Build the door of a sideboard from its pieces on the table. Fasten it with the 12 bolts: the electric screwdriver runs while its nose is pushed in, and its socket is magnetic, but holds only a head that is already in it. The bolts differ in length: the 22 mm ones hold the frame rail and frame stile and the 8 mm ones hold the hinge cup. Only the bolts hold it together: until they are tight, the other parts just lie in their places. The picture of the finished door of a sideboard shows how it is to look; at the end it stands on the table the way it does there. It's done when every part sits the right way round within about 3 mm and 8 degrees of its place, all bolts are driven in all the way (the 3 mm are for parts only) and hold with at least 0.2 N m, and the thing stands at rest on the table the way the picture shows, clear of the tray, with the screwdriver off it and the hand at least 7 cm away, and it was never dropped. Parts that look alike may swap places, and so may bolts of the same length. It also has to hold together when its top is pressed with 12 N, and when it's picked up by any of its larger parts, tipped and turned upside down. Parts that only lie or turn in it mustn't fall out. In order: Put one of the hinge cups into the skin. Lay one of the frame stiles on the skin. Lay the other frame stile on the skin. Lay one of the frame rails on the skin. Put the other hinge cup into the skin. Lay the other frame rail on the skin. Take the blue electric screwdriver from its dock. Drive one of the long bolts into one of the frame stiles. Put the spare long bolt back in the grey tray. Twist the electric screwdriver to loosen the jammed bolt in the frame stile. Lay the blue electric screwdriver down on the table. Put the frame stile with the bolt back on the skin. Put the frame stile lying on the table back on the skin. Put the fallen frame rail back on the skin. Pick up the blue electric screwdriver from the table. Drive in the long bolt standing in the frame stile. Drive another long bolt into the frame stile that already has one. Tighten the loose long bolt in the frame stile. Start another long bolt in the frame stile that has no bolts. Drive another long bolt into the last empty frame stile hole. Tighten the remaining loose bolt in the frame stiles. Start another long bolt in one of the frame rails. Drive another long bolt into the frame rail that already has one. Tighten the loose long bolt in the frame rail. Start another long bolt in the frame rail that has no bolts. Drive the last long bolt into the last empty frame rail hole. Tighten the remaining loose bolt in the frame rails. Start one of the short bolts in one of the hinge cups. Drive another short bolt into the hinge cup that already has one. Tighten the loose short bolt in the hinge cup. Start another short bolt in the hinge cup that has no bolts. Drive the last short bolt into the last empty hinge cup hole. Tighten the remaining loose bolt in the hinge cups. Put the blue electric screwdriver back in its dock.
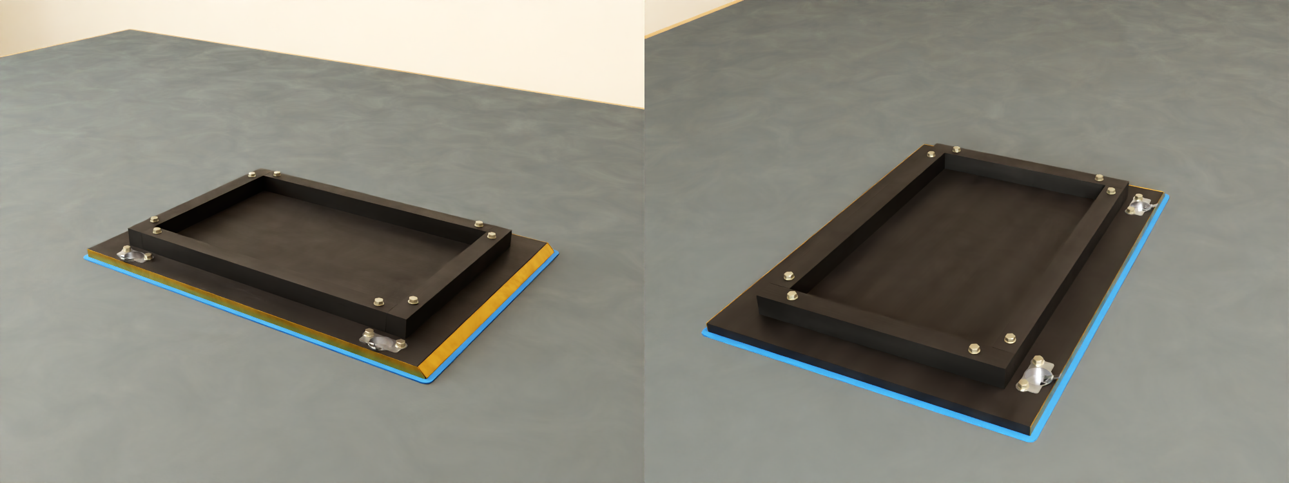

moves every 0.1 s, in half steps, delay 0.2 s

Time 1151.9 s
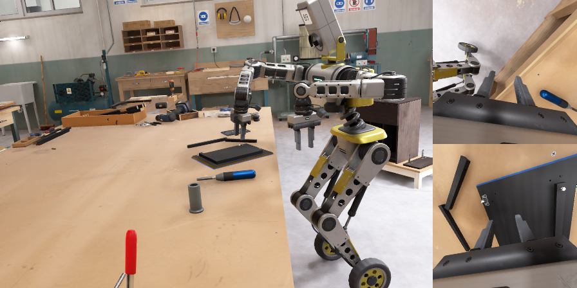C515 R520608696489597522544524414045e546533750 L576598592500600500406501467042e643544566

R458508592519502510500e506492532
R458506595522502510500
R458502595522502510500
R460502585519502510500
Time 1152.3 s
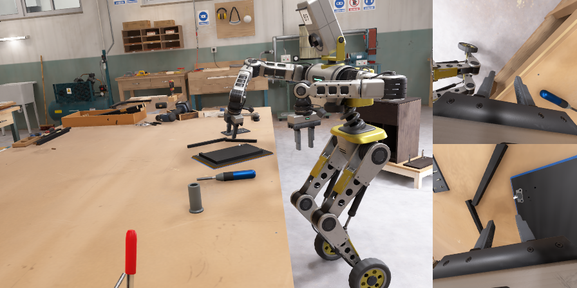C515 R511610716483592536541540418045e547532758 L576598592500600500406501467042e643544566

R465504573516500510500
R476504552512500508500e501512520
R483500533510502505500
R492500515e499512508
